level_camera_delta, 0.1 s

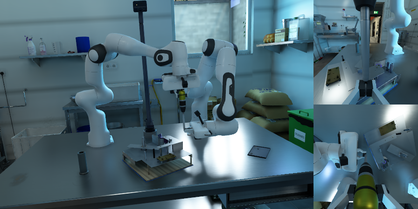R 124 209 1232, 3 100 -3, -100 2 -10, 35. L 139 409 1231, -100 0 -2, -2 0 100, 3. Camera 572, -1 20 98, 100 6 0

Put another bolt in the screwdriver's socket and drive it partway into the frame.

R501505500499500501490 L499499500500500500503
